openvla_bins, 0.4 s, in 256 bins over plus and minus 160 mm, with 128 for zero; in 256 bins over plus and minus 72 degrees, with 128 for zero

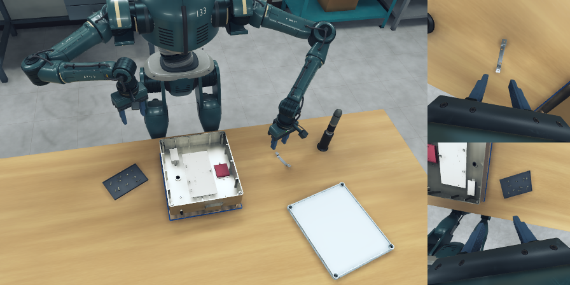R -281 -92 1269, -5 62 79, -80 45 -40, 61. L 262 4 1465, -4 61 79, -83 42 -37, 45. Base. Camera 1978, 4 -62 -79

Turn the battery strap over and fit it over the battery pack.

128 128 128 128 128 128 141 131 130 130 128 127 127 105 128 128 128
